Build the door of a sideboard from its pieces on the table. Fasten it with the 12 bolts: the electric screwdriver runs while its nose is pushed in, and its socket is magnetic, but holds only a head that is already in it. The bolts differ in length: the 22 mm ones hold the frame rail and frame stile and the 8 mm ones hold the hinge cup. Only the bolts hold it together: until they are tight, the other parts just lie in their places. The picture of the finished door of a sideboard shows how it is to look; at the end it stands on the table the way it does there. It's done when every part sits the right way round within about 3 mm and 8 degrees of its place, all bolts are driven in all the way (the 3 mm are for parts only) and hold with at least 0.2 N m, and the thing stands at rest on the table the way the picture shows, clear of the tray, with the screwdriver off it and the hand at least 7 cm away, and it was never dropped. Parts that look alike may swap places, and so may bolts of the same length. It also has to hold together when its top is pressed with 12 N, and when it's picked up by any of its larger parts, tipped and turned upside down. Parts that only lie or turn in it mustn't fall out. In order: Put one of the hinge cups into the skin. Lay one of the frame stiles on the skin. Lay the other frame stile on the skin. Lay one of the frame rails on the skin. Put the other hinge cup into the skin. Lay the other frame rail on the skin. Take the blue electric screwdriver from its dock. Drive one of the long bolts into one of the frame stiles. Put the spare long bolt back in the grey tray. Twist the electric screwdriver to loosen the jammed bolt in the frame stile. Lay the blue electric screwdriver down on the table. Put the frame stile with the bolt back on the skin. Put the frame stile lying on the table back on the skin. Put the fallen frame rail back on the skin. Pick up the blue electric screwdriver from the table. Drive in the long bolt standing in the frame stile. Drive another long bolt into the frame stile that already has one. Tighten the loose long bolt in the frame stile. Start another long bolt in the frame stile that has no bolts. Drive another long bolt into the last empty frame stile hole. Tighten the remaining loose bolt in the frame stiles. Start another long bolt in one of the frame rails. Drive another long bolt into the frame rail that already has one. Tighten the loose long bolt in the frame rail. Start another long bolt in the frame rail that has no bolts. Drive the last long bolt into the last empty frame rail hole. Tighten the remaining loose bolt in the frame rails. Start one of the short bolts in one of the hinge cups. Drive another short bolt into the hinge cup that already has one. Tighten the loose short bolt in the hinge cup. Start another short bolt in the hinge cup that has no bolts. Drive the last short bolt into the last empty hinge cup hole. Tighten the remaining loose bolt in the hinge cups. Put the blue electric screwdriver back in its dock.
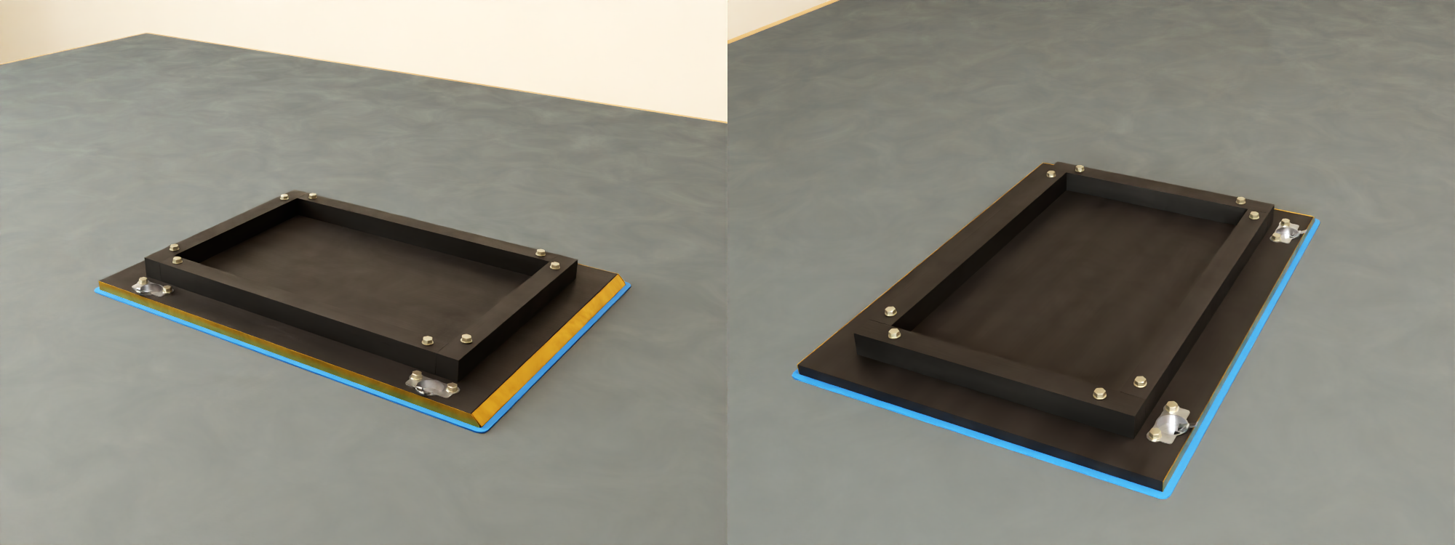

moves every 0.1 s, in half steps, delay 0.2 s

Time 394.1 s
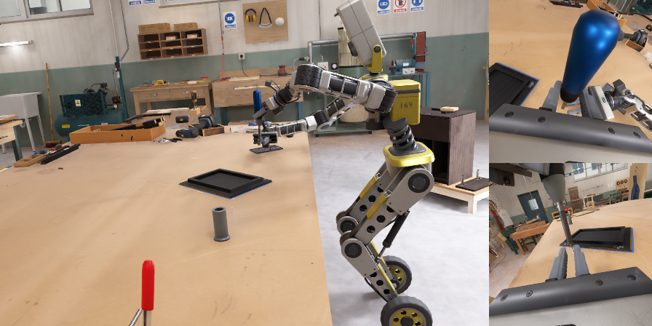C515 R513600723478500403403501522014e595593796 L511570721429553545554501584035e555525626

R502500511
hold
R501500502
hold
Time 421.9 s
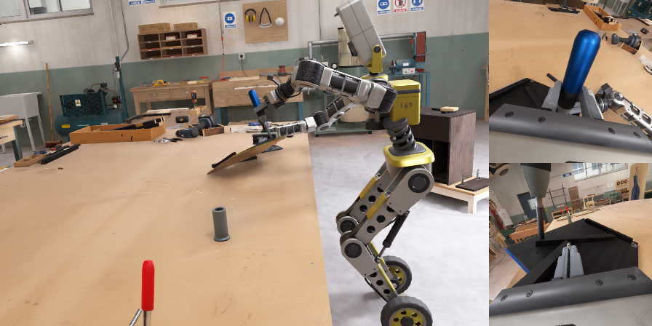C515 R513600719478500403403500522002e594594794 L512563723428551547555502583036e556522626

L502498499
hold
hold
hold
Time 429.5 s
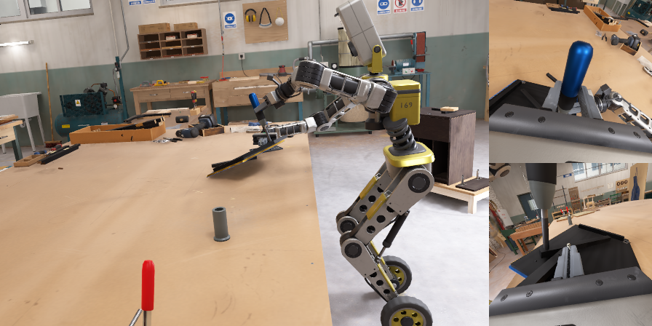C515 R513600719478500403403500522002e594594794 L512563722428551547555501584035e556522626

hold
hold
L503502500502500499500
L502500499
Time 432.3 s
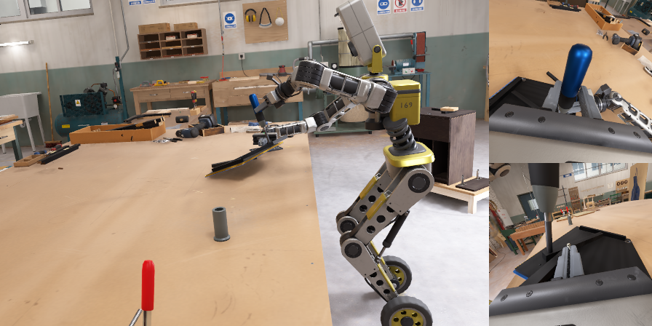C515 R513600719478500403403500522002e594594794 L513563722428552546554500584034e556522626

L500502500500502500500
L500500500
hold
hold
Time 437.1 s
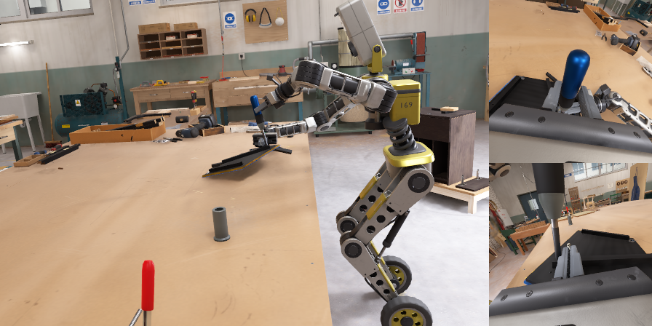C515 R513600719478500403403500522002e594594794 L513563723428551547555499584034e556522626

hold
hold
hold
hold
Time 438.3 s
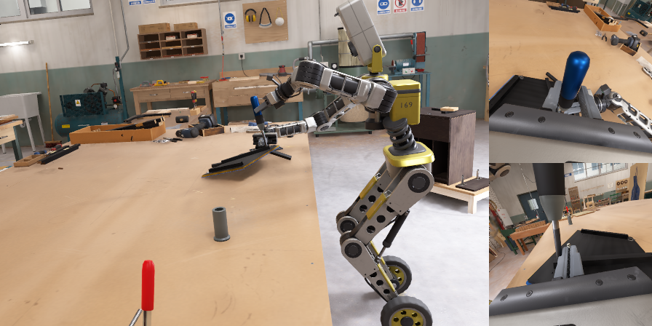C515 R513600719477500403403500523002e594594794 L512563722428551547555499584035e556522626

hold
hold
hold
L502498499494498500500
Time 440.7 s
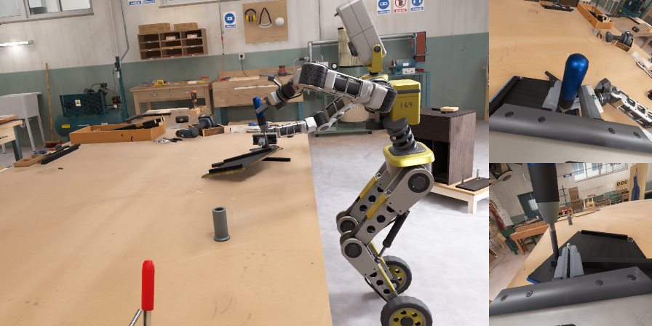C515 R513600719478500403403500522002e594594794 L515564718433551554562499578035e558524617

L512504474496514498500
L509504471496512498500e521500463
L509504471496514498500
L509504471497512500500e525498465
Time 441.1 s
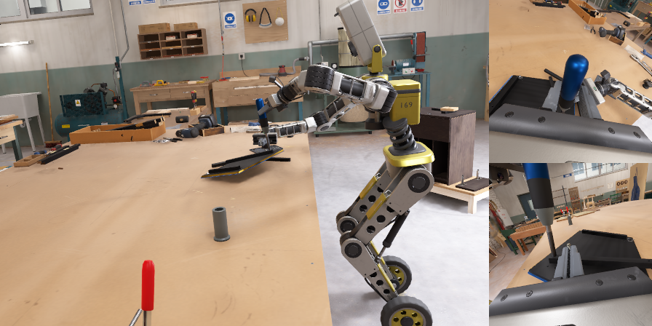C515 R513600719478500403403500522002e594594794 L517564713437551559568499573034e562526609

L509506471497514500500
L509502471499512498500
L509498471500512500500
L509500471500512500500e525500471
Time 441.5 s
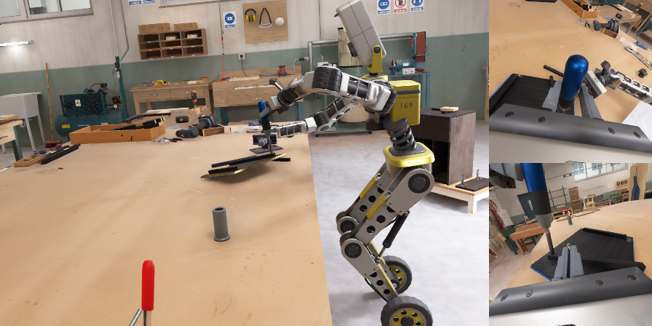C515 R513600719478500403403500522002e594594794 L519566706444552564576500565035e567526601

L508500472500512500500
L505502472499510498500e524496476
L505502475499512498500
L505504475497512497500e521494482
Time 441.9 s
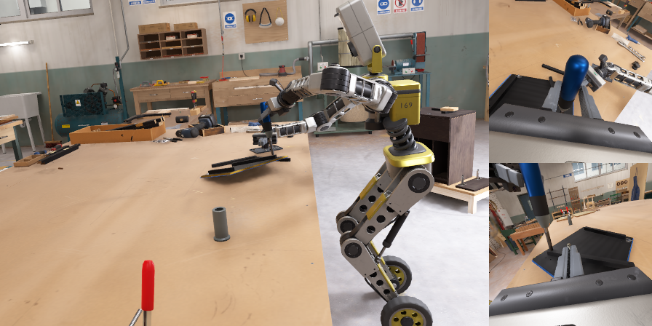C515 R513600719478500403403500522002e594594794 L520566700449552569581500559034e572527594

L506502476499510498500
L504500483499506498500
L502498490497502500500e508498493
L502500496
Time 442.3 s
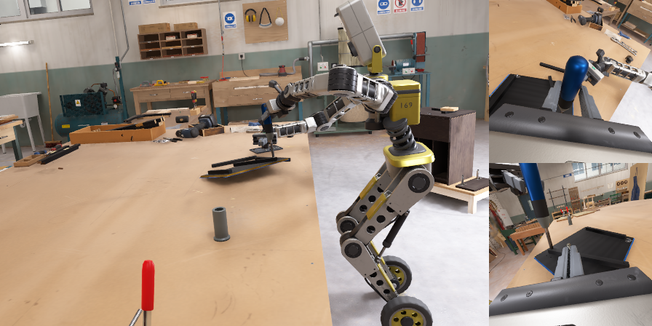C515 R513600719478500403403500522002e594594794 L521567694457551574586499551034e577527590

hold
hold
hold
L503500500496500495500
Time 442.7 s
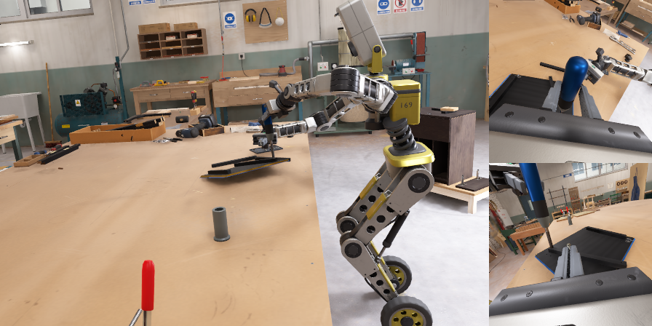C515 R513600719478500403403500522002e594594794 L521567693457551575587500550034e578528589

hold
L503502500
L506506498
L506510498500500500500
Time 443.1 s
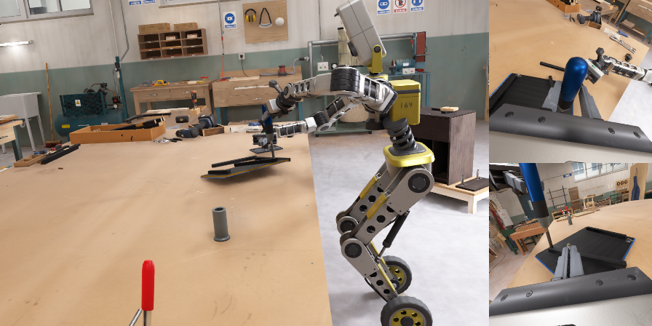C515 R513600719478500403403500522002e594594794 L521567693457551574587500550034e578527589

L505512496
L505508496
L498498501497500497500
L498496504
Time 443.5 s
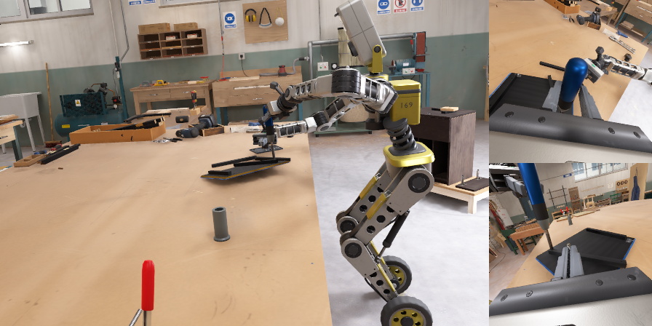C515 R513600719478500403403500522002e594594794 L522568692457550575587500550034e578529588

hold
hold
hold
hold
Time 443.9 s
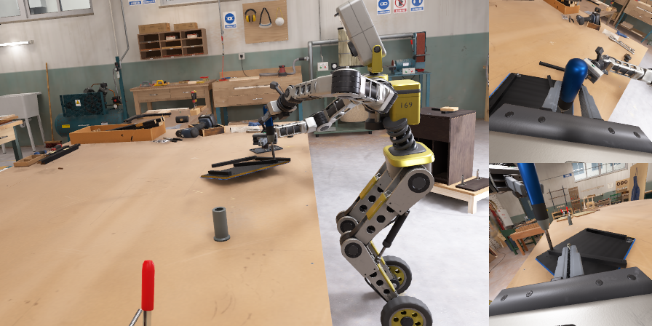C515 R513600719478500403403500522002e594594794 L522568693457550575587500550034e578529588

hold
hold
hold
hold
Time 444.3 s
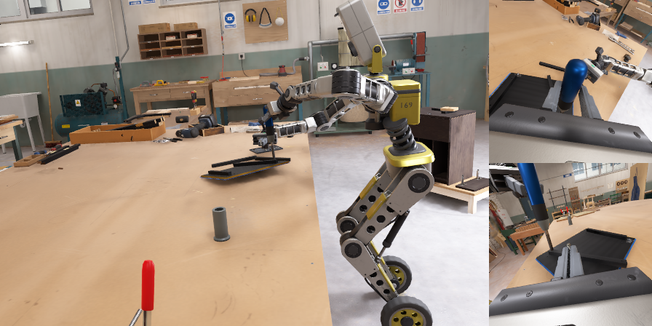C515 R513600719478500403403500522002e594594794 L522568692457550575587499550035e578529588

hold
L501498502496500498500
hold
L501500502
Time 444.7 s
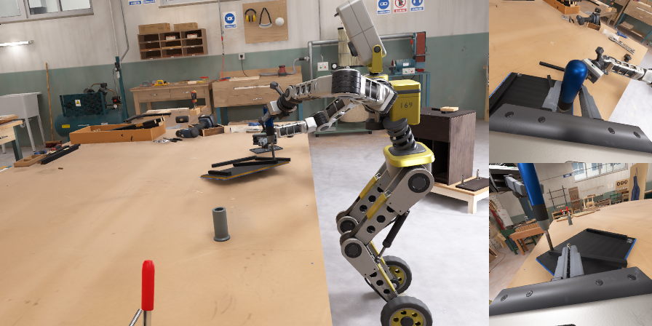C515 R513600719478500403403500522002e594594794 L522568692457550575587499550034e578529588

L500498500
L500500500500500500500
hold
hold
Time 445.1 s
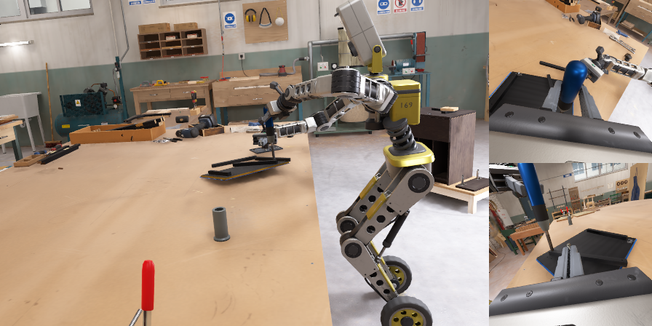C515 R513600719478500403403500522002e594594794 L522568692457551575587499550035e578529588

hold
L503500500496500498500
L503500500495500497500
L501502502
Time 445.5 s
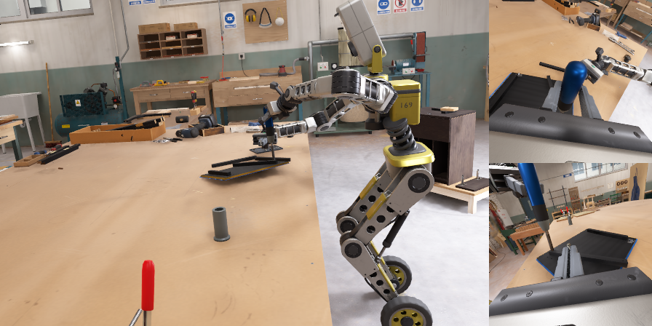C515 R513600719478500403403500522002e594594794 L522568693457549576587500550034e578529588

L501498502
L500498500500500500500
hold
hold
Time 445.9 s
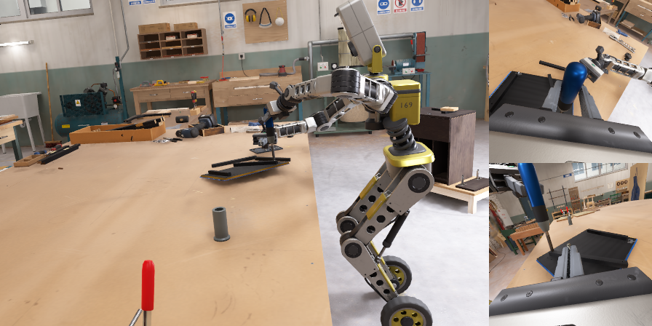C515 R513600719478500403403500522002e594594794 L522568693458551575587499550034e578529588

L503500500494500500500
hold
hold
hold
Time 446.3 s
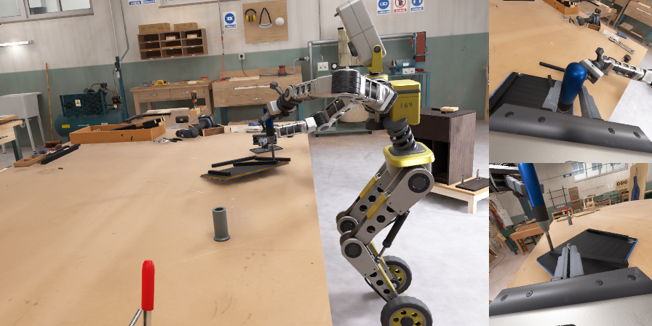C515 R513600719478500403403500522002e594594794 L522568692457550575587499550034e578529588

L501500502495500497500
L501500502
hold
hold
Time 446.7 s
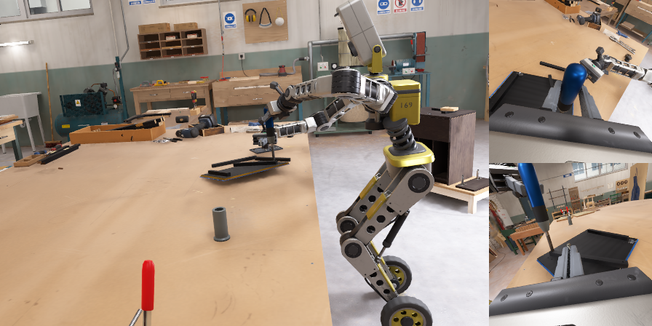C515 R513600719478500403403500522002e594594794 L522568692457550575586500550034e578529588

hold
hold
hold
hold
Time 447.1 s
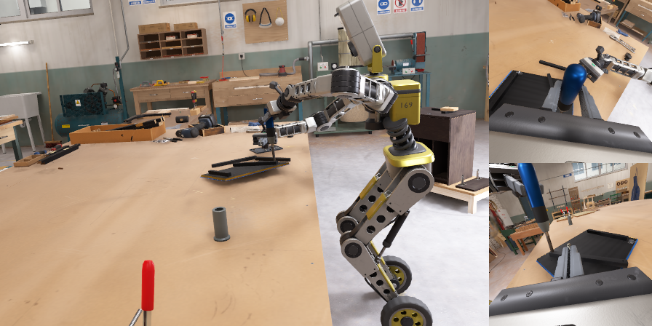C515 R513600719478500403403500522002e594594794 L522568693458552575587499550034e578528588

hold
hold
hold
hold
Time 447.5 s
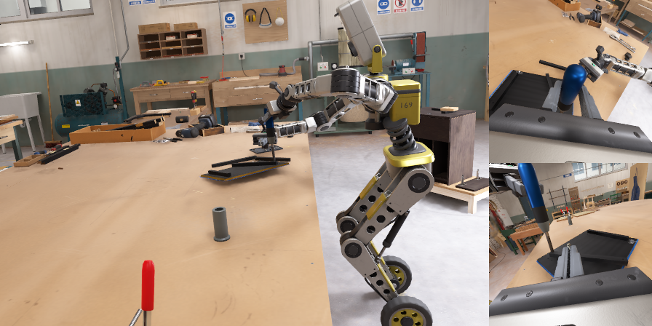C515 R513600719478500403403500522002e594594794 L522568693458551575587499550035e578528588

L500498500496500501500
hold
hold
hold
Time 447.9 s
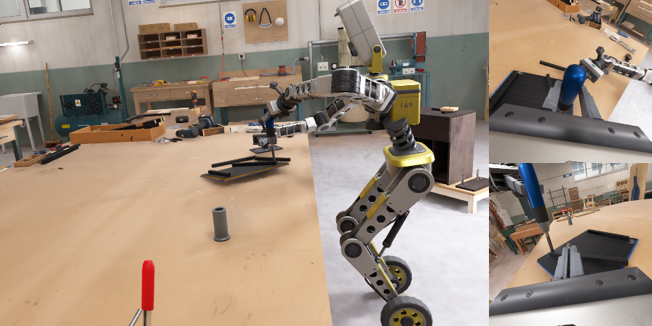C515 R513600719478500403403500522002e594594794 L522568693457551575587499550035e578529588

hold
hold
hold
L502498499496500501500
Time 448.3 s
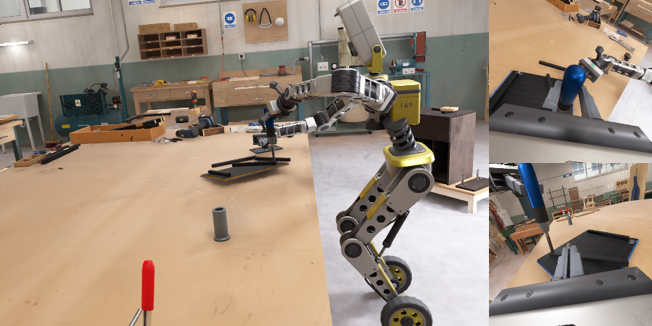C515 R513600719478500403403500522002e594594794 L522568693458551575587499549035e578529588

L502500499
L502502499494500500500
L500504500
L504506499
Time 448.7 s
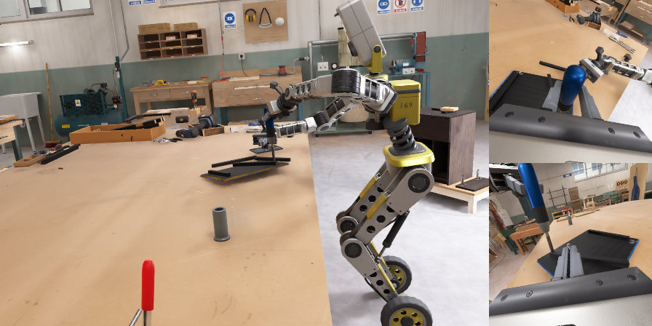C515 R513600719478500403403500522002e594594794 L522568692458551575587499550034e578529588

L505510496
L506514495
L505514493
L506516495
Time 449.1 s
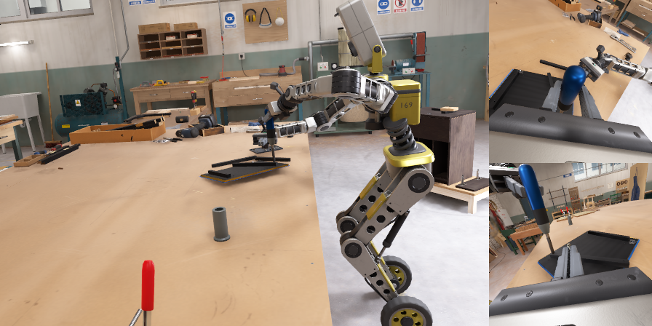C515 R513600719478500403403500522002e594594794 L523569692457551574586499550034e578529588

L505518496494500500500
L505518496
L505516496
L503516497497502500500
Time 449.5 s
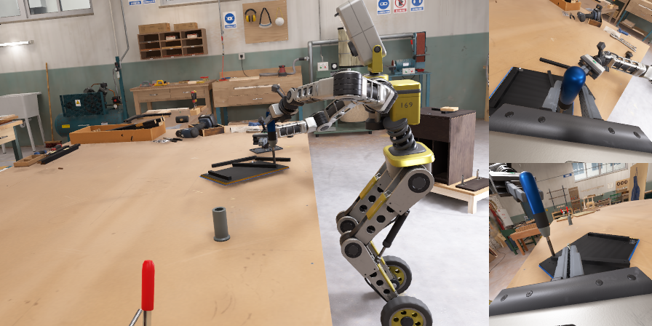C515 R513600719478500403403500522002e594594794 L524572691457551575586499550034e579531586

L503514497
L502512499
L500508500
L500508500
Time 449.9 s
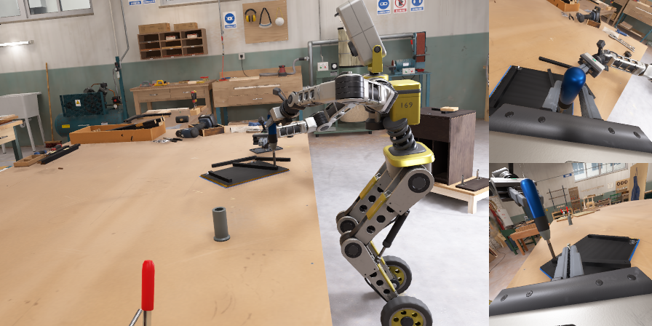C515 R513600719478500403403500522002e594594794 L525574689458549576587498550035e580533585

hold
L500508500
hold
hold
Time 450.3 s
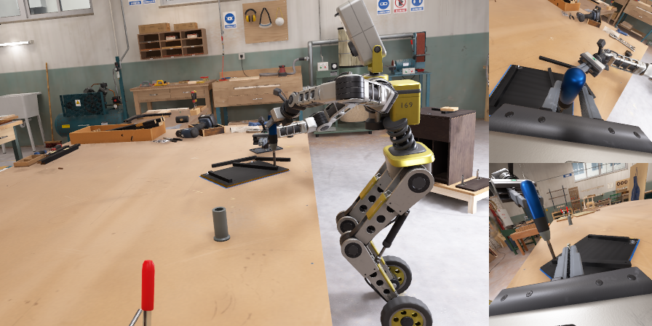C515 R513600719478500403403500522002e594594794 L525574689457550576587499550035e581533585

hold
hold
hold
hold
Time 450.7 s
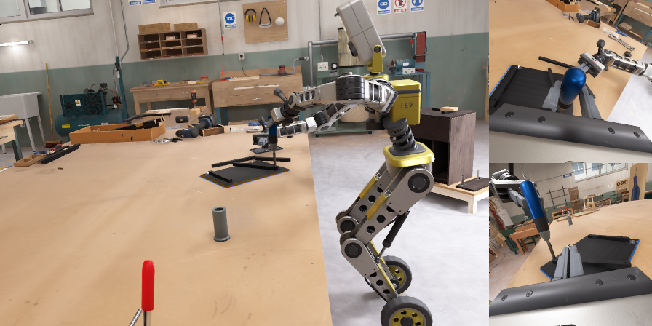C515 R513600719478500403403500522002e594594794 L525574689457549576587498550035e581533585

hold
hold
hold
hold
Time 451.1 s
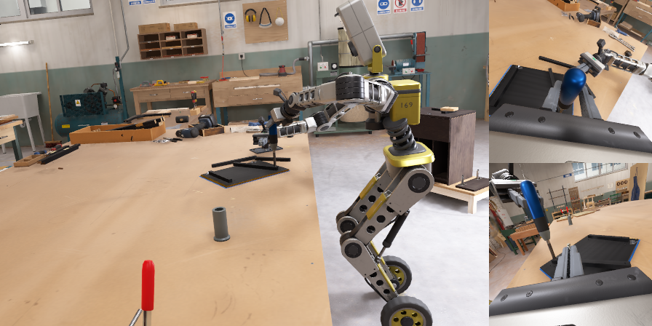C515 R513600719478500403403500522002e594594794 L525575689457550576587499550034e581533585

hold
hold
hold
hold
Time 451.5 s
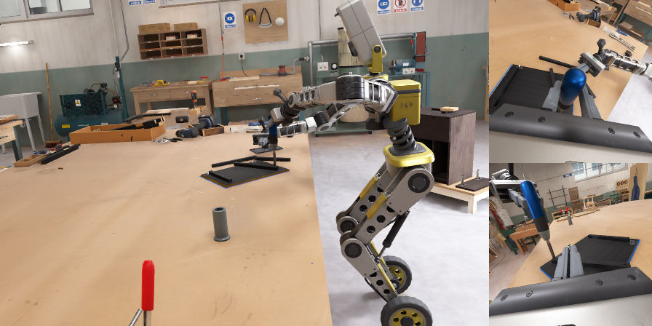C515 R513600719478500403403500522002e594594794 L525575689457550575587499550035e580533585

hold
hold
hold
hold
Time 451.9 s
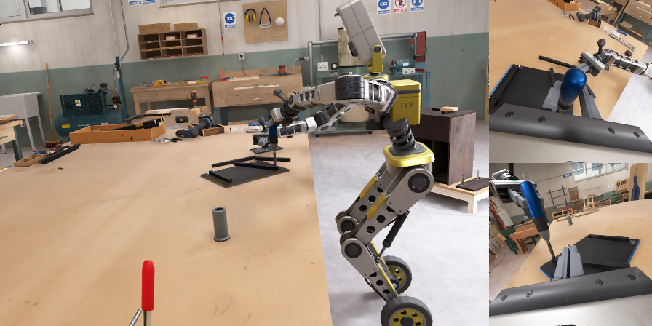C515 R513600719478500403403500522002e594594794 L525575689457550576587499550034e581533585

hold
hold
hold
hold
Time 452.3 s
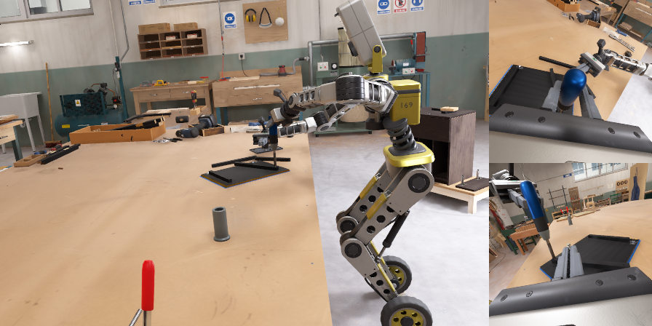C515 R513600719478500403403500522002e594594794 L525575689457549576587499550035e581533585

hold
hold
hold
hold
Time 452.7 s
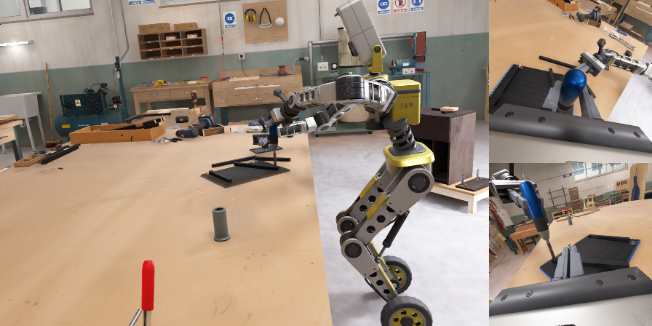C515 R513600719478500403403500522002e594594794 L525575689457550575587499550034e581533585

hold
hold
hold
hold
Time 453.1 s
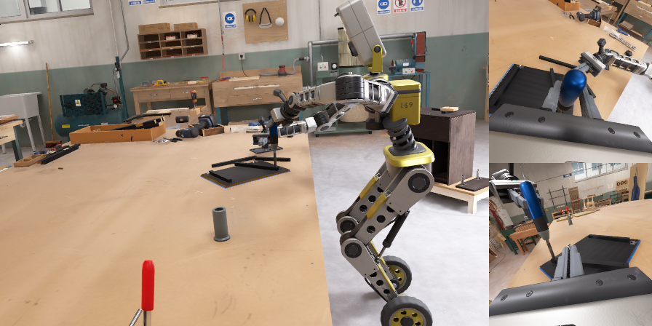C515 R513600719478500403403500522002e594594794 L525575689457550576587499550034e581533585

hold
hold
hold
hold
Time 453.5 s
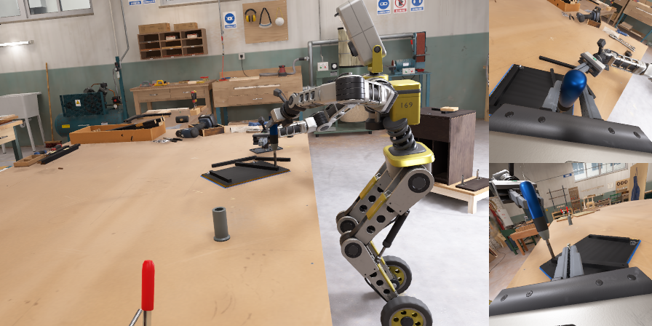C515 R513600719478500403403500522002e594594794 L525575689457549576587499550034e581533585

hold
hold
hold
hold
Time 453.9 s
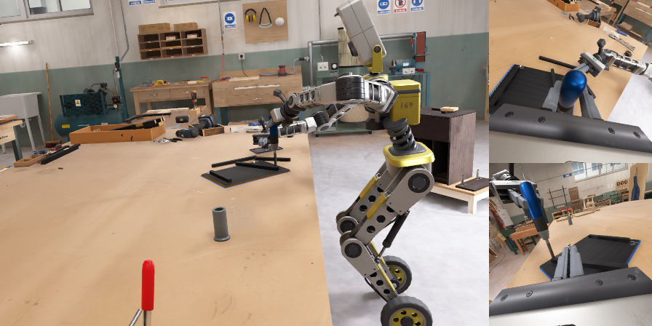C515 R513600719478500403403500522002e594594794 L525575689457549576587499550034e581533585

L498504501
L500502500
L500502500
hold
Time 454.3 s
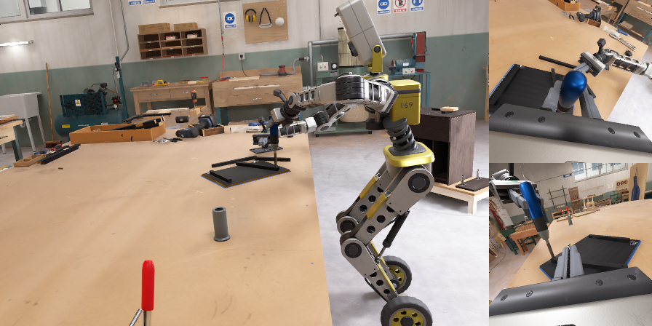C515 R513600719478500403403500522002e594594794 L525575689457550576587499550034e580533585

hold
hold
L498504501
L498502501
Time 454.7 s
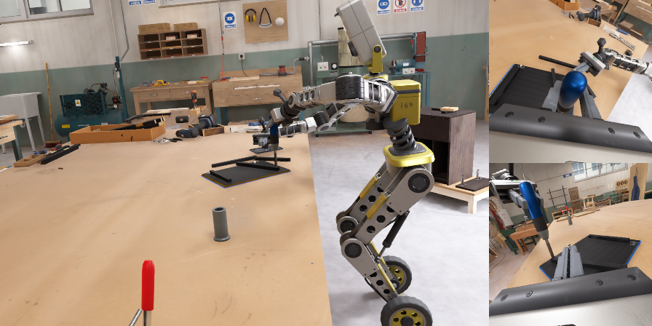C515 R513600719478500403403500522002e594594794 L525575689458550575587499550034e580533585

hold
hold
L500498500
L500496500
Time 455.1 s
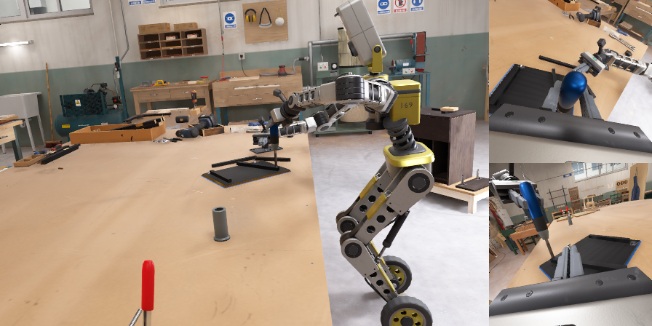C515 R513600719478500403403500522002e594594794 L525575689458550576587498550034e580533585

L499494498
L500494500
L500494500494500500500
L500496500494500500500
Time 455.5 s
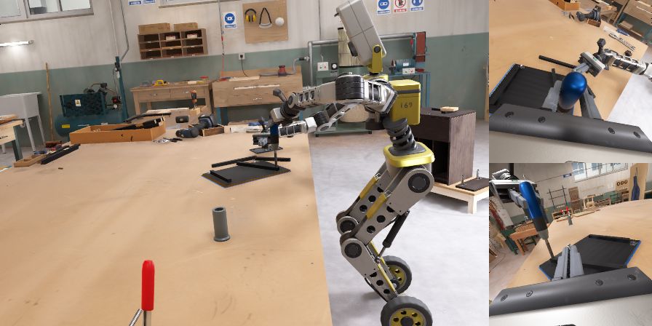C515 R513600719478500403403500522002e594594794 L525575689458550576587498550034e581533585

hold
hold
hold
hold
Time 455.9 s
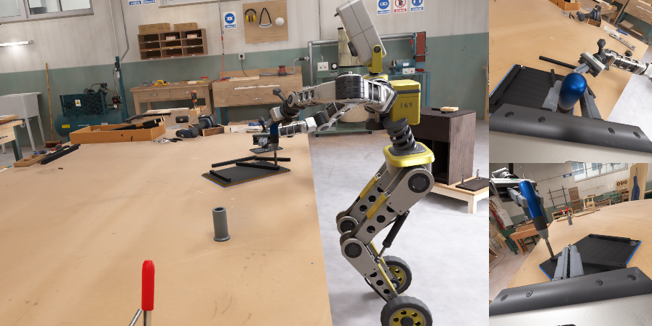C515 R513600719478500403403500522002e594594794 L524574689458550575587499550035e580533585

L502498499494498500500
hold
hold
hold
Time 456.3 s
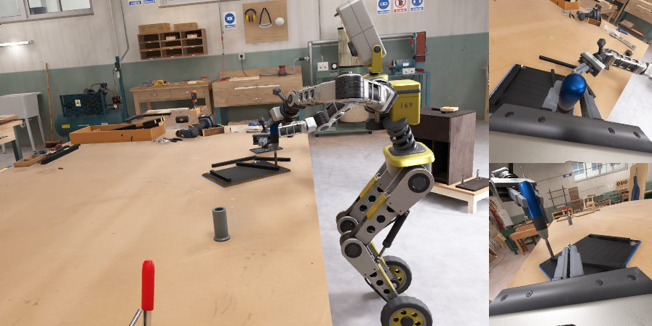C515 R513600719478500403403500522002e594594794 L525574689458551575587499550035e580533585

hold
hold
hold
hold
